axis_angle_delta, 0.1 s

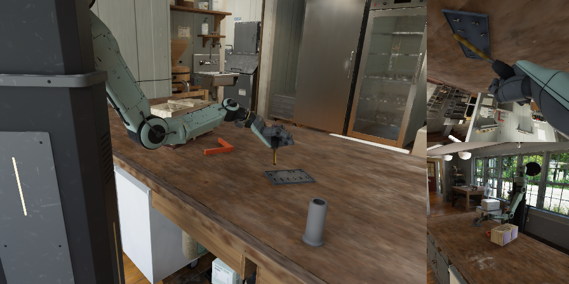R 356 -645 127, -34 -91 22, 21 -30 -93, 0, tips 44 76 123, 27 48 79, 7 48 79, -13 44 72. Base. Camera -622 -312 425, 95 -3 -32, -3 -100 2

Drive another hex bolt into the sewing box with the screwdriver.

position: -0.1 -1.0 -0.8; rotation: 1.00 -0.04 -0.08 8.4; thumb: -0.1 0.2 -0.2; index: 0.1 0.8 -0.9; middle: -0.1 0.7 -0.9; ring: -0.1 0.9 -0.6
